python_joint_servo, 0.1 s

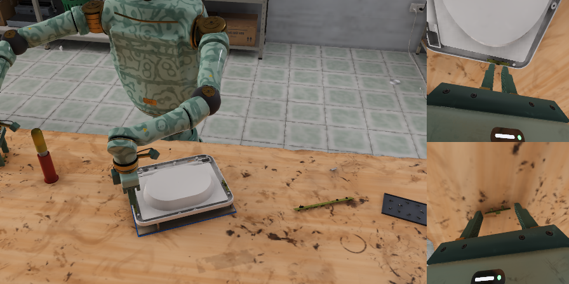R joints 89 48 -106 68 114 -77 -82, 558 -396 17, 0 0 -100, 83 56 0, 70. L joints 81 22 -73 57 104 -108 18, 625 197 86, 0 0 -100, 76 64 0, 16. Torso joints 280. Base. Camera 1327 737 937, -74 -30 -60, -37 93 0
right.servo_j([1.553, 0.846, -1.853, 1.184, 1.995, -1.339, -1.439])
right.gripper.move(0.070)
left.servo_j([1.414, 0.380, -1.266, 1.003, 1.822, -1.885, 0.311])
left.gripper.move(0.016)
torso.move(0.280)
base.move(0.000, 0.000, 0.000)

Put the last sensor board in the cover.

right.servo_j([1.549, 0.847, -1.853, 1.187, 1.989, -1.333, -1.438])
